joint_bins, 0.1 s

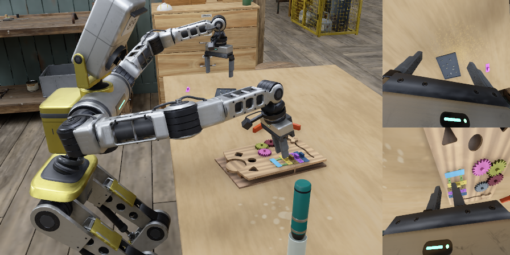R joints 104 11 -103 56 -78 75 18, 611 -60 87, 23 10 -97, -42 91 0, 26. L joints 135 73 -122 75 -81 105 -124, 410 521 153, 0 0 -100, -83 55 0, 110. Torso joints 226. Base. Camera 447 -1137 691, -9 90 -43, 100 8 -4

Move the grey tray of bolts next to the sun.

129 131 128 132 128 128 129 60 119 127 127 112 128 120 127 255 128 128 128 128
